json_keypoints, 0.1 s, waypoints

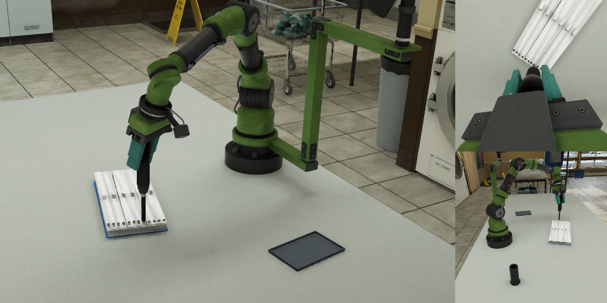R 446 218 946, 16 -26 -95, -86 -50 -1, 36. Camera 950 1445 1538, -47 -79 -40, -87 50 3
{"arm": {"points": [426.9, 249.3, 1060.0, 470.5, 232.7, 945.9, 421.8, 204.2, 945.4]}}

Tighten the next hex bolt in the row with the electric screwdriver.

{"arm": {"points": [425.5, 250.4, 1054.7, 453.6, 222.9, 940.9, 436.4, 212.8, 940.9]}}
